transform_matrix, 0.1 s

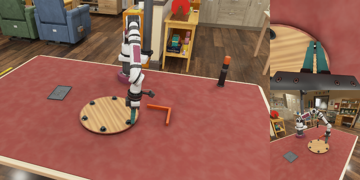R 450 148 28, 0 -7 -100, 92 40 -2, 6. Camera 1225 368 724, -81 -22 -54, -27 96 1
matrix: -0.396 0.918 0.003 0.450 0.916 0.396 -0.068 0.148 -0.063 -0.024 -0.998 0.028; gripper: 0.006

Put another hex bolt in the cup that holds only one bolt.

matrix: -0.397 0.918 0.005 0.450 0.916 0.396 -0.069 0.147 -0.066 -0.022 -0.998 0.027; gripper: 0.000
